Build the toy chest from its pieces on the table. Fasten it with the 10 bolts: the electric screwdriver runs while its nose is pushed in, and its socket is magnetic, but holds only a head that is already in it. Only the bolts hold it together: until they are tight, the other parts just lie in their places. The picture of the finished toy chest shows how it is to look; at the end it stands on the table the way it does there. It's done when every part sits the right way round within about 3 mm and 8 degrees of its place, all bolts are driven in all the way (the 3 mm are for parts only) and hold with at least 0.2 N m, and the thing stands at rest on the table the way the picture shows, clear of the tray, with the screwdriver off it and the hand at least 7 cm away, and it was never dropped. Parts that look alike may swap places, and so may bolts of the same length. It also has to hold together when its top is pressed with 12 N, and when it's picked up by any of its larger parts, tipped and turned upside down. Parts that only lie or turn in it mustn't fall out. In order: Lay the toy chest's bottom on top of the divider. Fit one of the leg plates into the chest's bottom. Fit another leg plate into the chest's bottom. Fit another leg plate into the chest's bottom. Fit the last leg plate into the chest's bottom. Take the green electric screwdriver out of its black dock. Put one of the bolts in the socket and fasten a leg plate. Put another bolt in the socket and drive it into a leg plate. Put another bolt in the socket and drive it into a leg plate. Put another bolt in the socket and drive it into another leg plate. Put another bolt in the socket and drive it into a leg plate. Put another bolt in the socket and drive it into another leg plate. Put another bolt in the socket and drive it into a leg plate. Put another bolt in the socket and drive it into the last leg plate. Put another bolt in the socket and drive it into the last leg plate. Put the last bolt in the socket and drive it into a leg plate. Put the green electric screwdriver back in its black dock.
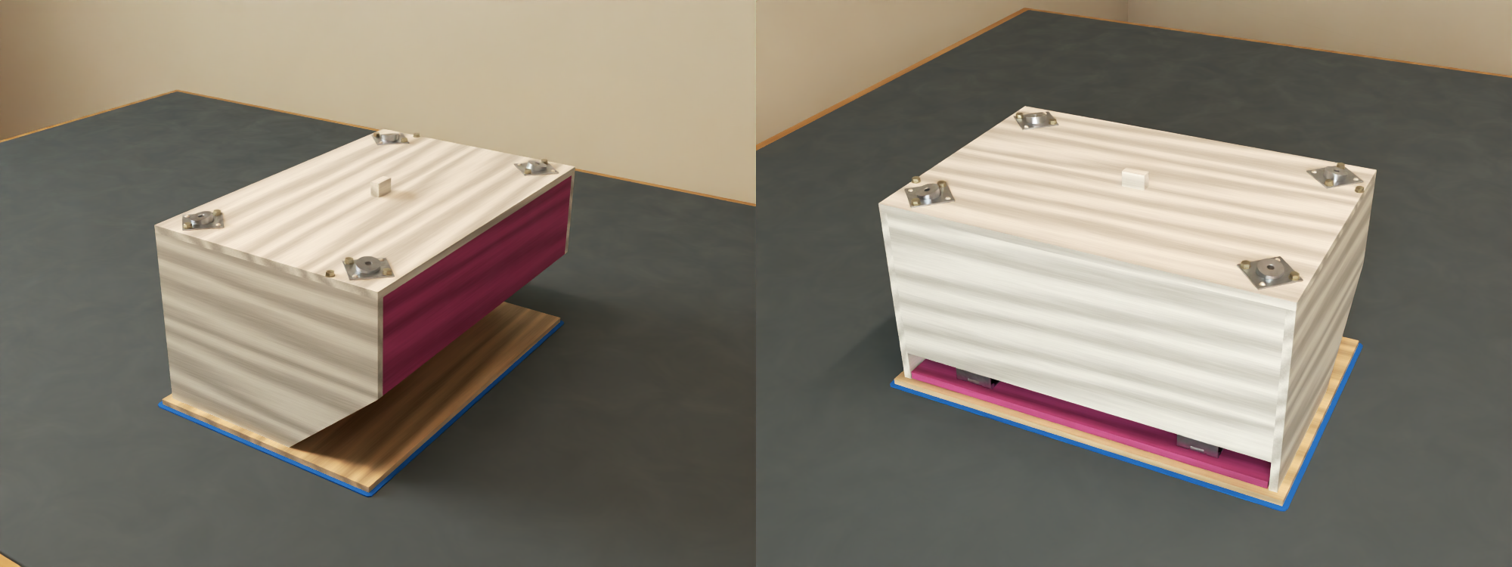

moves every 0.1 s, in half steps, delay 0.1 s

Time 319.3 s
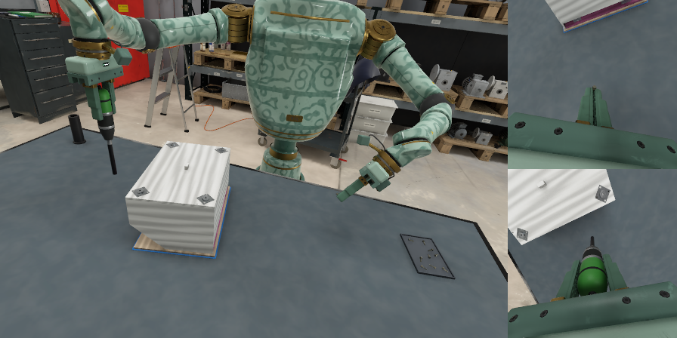C530 R420568408499600500476500403035e423531479 L564608403432573492531538587002e646560463

L413486510523486526500
L413488510523488526500
L415488509525488526500
L415488509524488524500
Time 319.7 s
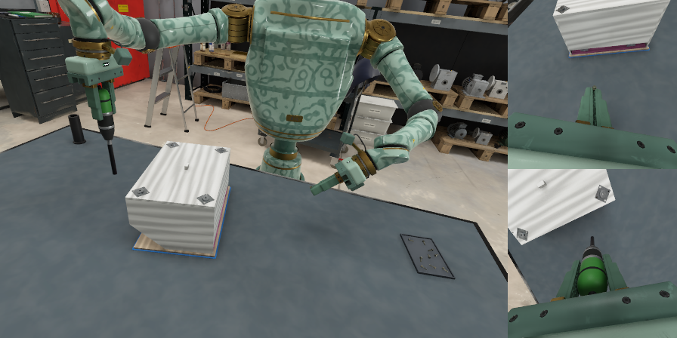C530 R420568408499600500476500403035e423531479 L543605405419558497514524596002e635565461

L414488507524490524500
L416488507524492524500
L423490507524492524500
L437494507520494519500
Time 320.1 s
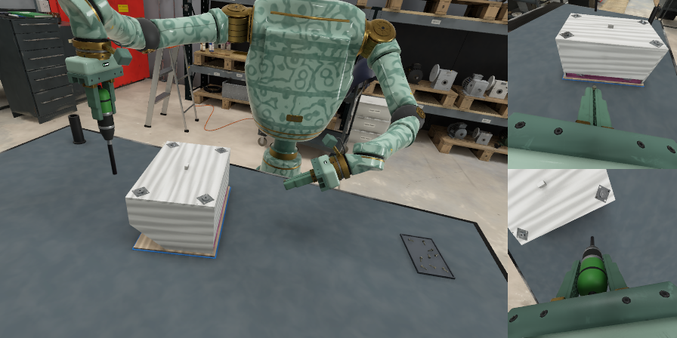C530 R419568408499600500476500403035e423531479 L525603407410543502505508600002e622570460

L458496507514496512500
L476496503509496508500
L490498503
hold
